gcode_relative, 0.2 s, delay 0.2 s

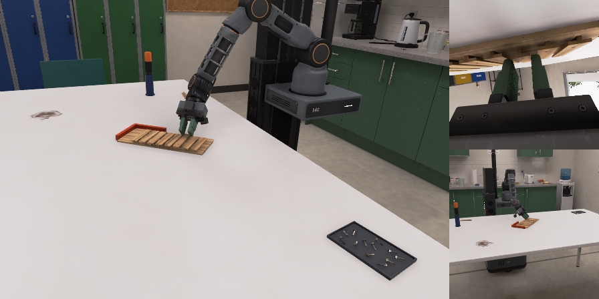R 120 -562 39, 55 -48 -68, 67 75 1, 22. Base. Camera 1170 -933 469, -82 41 -41, 43 90 3

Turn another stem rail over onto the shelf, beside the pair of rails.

G91 G1 X0.7 Y-0.7 Z-0.1 A0.0 B0.0 C0.0 S36.7
